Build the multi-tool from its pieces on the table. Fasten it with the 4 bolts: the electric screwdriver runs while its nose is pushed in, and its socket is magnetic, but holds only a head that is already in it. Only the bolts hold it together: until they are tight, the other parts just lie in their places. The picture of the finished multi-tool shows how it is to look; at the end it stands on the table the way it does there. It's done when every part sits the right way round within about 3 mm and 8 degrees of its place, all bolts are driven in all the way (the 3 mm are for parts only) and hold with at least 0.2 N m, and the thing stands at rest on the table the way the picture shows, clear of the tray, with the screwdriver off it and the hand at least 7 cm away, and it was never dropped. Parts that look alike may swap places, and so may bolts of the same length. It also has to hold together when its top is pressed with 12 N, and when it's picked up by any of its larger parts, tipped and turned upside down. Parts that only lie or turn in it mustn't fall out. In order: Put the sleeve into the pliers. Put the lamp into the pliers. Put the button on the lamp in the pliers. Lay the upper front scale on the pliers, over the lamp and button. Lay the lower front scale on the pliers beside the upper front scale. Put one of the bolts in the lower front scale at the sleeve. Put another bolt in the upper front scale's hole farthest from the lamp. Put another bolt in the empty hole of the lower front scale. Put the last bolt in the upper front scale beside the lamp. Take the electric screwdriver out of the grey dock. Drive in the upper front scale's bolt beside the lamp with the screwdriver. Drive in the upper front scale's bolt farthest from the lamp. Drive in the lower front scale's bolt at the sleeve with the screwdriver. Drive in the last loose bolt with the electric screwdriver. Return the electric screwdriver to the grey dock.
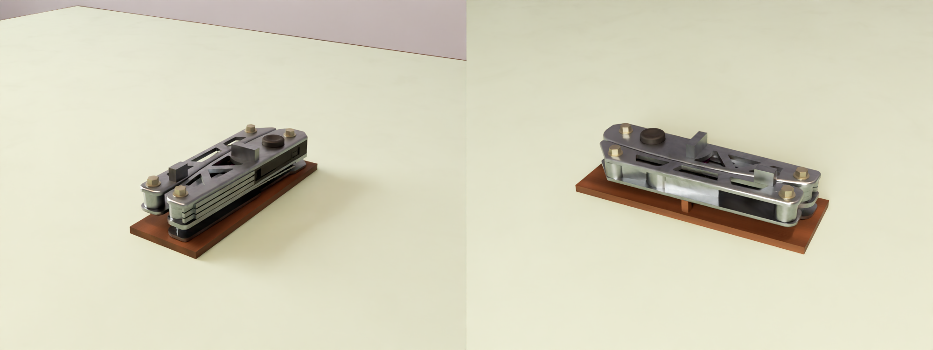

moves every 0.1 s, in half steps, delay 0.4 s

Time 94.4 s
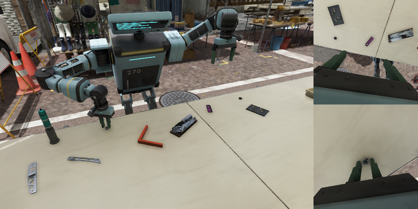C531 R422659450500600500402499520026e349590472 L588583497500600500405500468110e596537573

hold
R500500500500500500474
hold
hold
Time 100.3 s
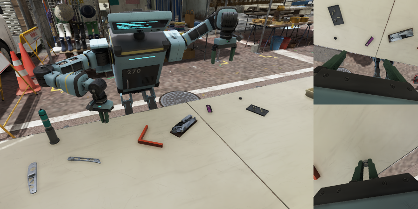C531 R422646450500600500402500520014e348585472 L588583497500600500405500468110e596537573

hold
hold
hold
hold
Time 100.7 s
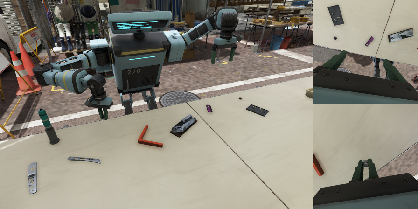C531 R422643450500600500402500520014e348584472 L588583497500600500405500468110e596537573

B500502500
B500506500
B500510500
B500514500
B499517500
B499520500
B500523500
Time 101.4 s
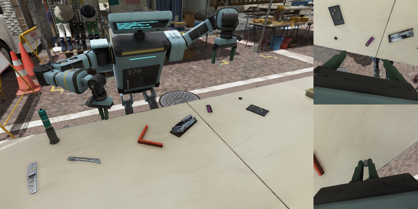C531 R424643451500600500402500520014e350584473 L590582498500600500405500468110e599537574

B500525500
B499528500
B499531500
B499533499
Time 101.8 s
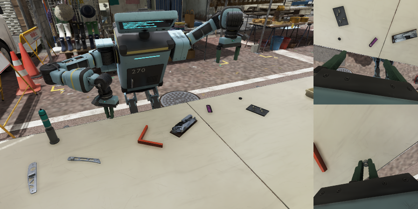C531 R432643454500600500402500520014e358584476 L598582501500600499405500468110e607537577

B499534499
B499536500
B499537500
B499538500
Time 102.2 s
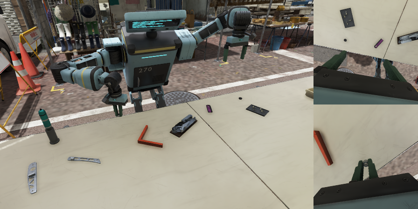C531 R444643459500600500402500520014e370584481 L611582505500600499405500468110e619537582

B500538500
B500538500
B499538500
B499538500
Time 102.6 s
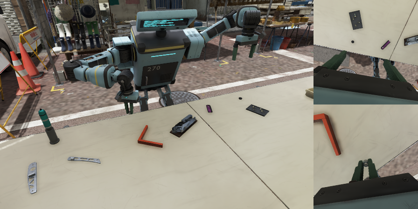C531 R459643464500600500402500520014e385584486 L626583511500600500405500468110e634537587

B499536500
B499535499
B499533499
B499531500
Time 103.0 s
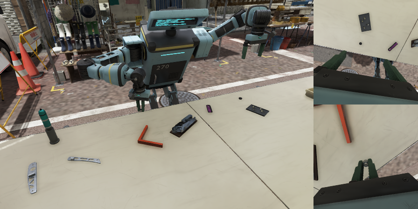C531 R475643470500600500402500520014e401584492 L642582517500600500405500468110e650537593

B499529500
B500527500
B500524500
B500520500
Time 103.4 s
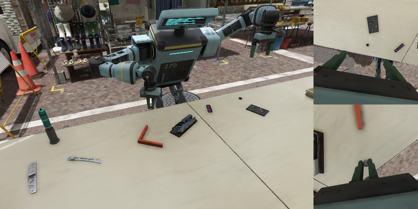C531 R489643475500600500402500520014e415584497 L656583522500600500405500468110e664537598

B499517500
B499514500
B500511500
B500507500
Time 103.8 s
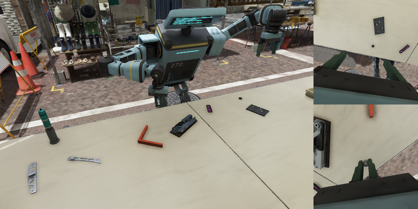C531 R499643479499600500402499520014e425584501 L666583525500600500405500468110e674537601

hold
hold
hold
hold
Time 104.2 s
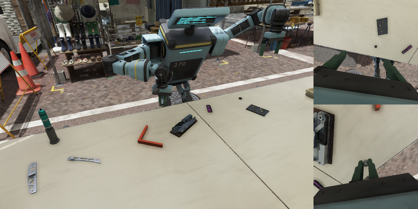C531 R504643480499600500402499520014e430584503 L671583527500600499405500468110e679537603

hold
hold
hold
hold
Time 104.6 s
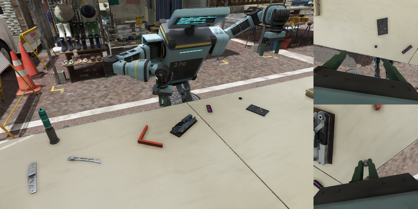C531 R503643480500600500402500520014e430584503 L670582527500600500405500468110e679537603

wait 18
R508494496500494500500
R520484491500486500500
R538480482500476500500
R557484474500464500500
R573490466500450500500
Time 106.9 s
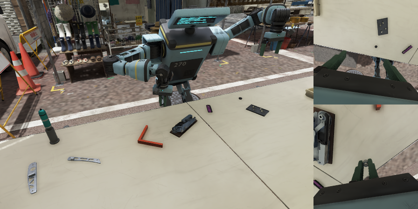C531 R504643480500600500402500520014e430584502 L671583527500600500405500468110e679537603

R587496459500442500500
R593502454498438499500
R596508454498438499500e593500454
R591514457498442499500
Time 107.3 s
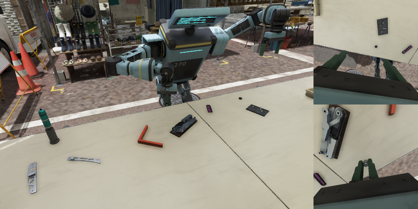C531 R514640476499600501400499497014e441584494 L671582527500600500405500468110e679537603

R581516463498446499500
R566520468498456499500
R551526474498466499500
R535528482498476499500
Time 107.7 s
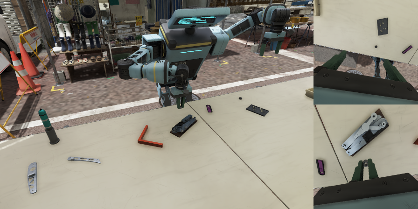C531 R534641466499600501412500453014e461585483 L671583527500600500405500468110e679538603

R520526491500488500500
R508516499500496500500
R502506501
hold
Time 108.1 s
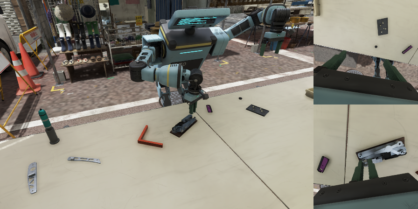C531 R548645460500600500431500428014e474588481 L671582527500600500405500468110e679537603

R500500500
hold
hold
hold
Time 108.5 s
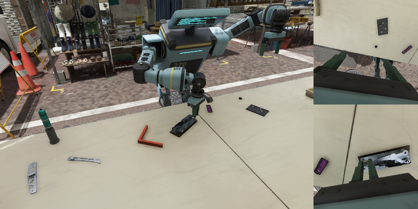C531 R550648460500600500433500425014e475589480 L671583527500600500405500468110e679538603

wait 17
R500500503501498498500
R500502503505498494500
R501502506510500490500
R499504507513500487500
R499506507514500486500e482506506
R499504507513500487500
R501504506510500490500
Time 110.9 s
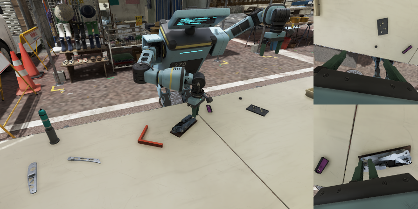C531 R550648460503600503434504425014e473590481 L671583527500600500405500468110e679538603

R501508506508500493500
R500506503
R500508503
R500508500505500497500
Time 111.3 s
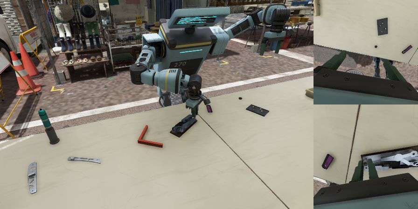C531 R550649462512598513435518426014e470592482 L671582527500600500405500468110e679537603

R501506498510500490500
R501506498509500492500
R502506501
R502504501
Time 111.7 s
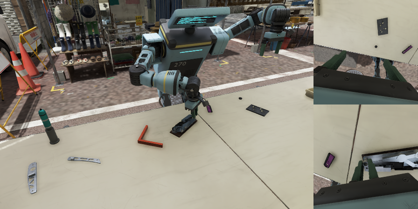C531 R550651463514598516436521427014e470593482 L671583527500600500405500468110e679537603

R502502501
R500502503
hold
R502500501499500502500
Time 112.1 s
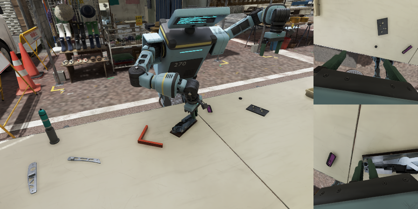C531 R550652462519596521437528428014e469595483 L671583527500600500405500468110e679537603

R502502501497500503500
R502502504493500505500
R502500504489500507500
R502500504488500511500
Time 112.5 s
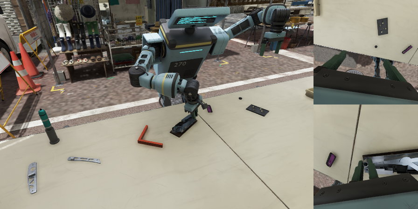C531 R550652463518596520436528428014e469595483 L671583527500600500405500468110e679537603

R502502501487500513500
R502502501486500514500
R502502501487500513500
R500504500488500511500
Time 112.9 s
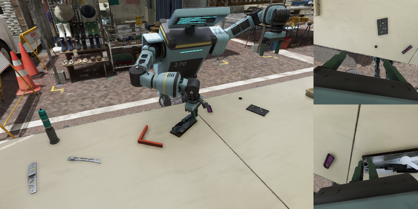C531 R550653463514598514435519426014e471593482 L671583527500600500405500468110e679537603

R500506500491500508500
R500508500493500505500
R500510500
R500508500
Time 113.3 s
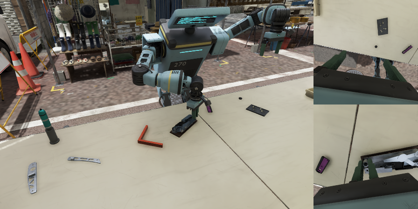C531 R550653463503600504434505425014e474592481 L671583527500600500405500468110e679537603

R500506500
hold
hold
hold
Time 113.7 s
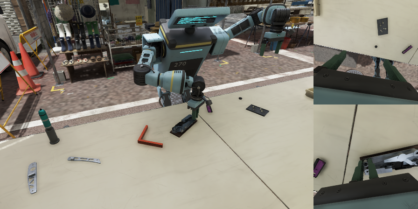C531 R550655463500600500434500425014e475592481 L671583527500600500405500468110e679537603

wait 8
R500502500500500500515
R500502500500500500508
hold
hold
hold
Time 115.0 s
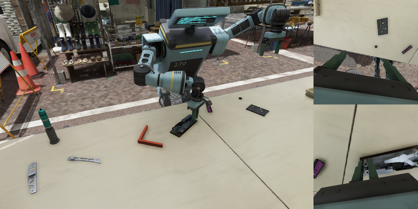C531 R550656463500600500434500425018e475592481 L671583527500600500405500468110e679537603

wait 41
R500496500
R499482502
R499464502e497478497
R503444505500502500500
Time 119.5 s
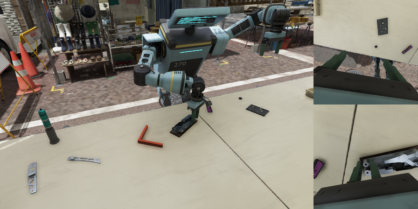C531 R550656463500600500434500425022e475592481 L671583527500600500405500468110e679537603

R508432512500506500505
R525432533498520499500
R542440554498536499510e528470494
R552460570498546499500
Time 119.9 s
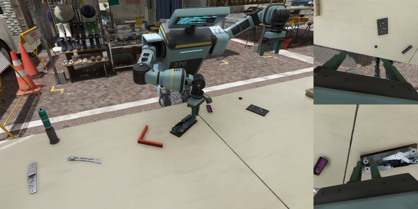C531 R551648464500600499433500426022e475588481 L671582527500600500405500468110e679537603

R556478573498552499506
R560496576498554499500
R561506577497554497500
R560520576497554497500e572506503
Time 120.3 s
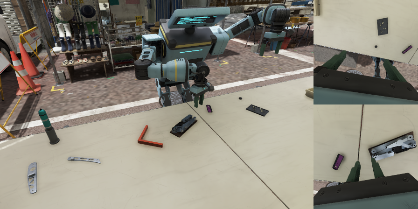C531 R558636474501600498417500444032e480583480 L671583527500600500405500468110e679537603

R556530571498550499500
R545540562498542499500
R534548550497534500504
R524548534498524499500
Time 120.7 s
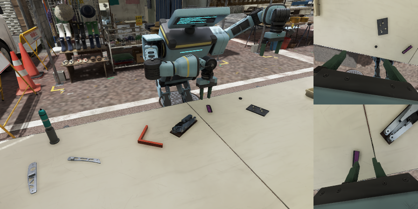C531 R572637490501600495402500481038e495584480 L671583527500600500405500468110e679537603

R515546520500514500500
R508536509500506500497
R505524504
R502512501
